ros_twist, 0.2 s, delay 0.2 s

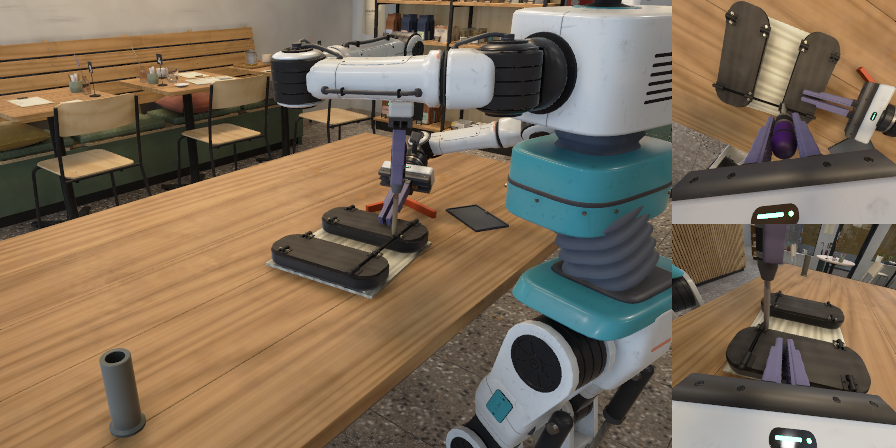R 446 122 59, -45 78 -44, 87 50 1, 7. L 383 150 186, 0 1 -100, 78 -63 0, 32. Base. Camera -483 880 565, 76 -51 -40, -55 -83 0

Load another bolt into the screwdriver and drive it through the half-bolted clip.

right_twist: {linear: {x: 0.000, y: 0.000, z: 0.000}, angular: {x: 0.00, y: 0.00, z: 0.00}}
right_gripper: {position: 0.009}
left_twist: {linear: {x: 0.000, y: -0.001, z: -0.004}, angular: {x: 0.00, y: 0.00, z: 0.00}}
left_gripper: {position: 0.000}
cmd_vel: {linear: {x: 0.000, y: 0.000}, angular: {z: 0.00}}
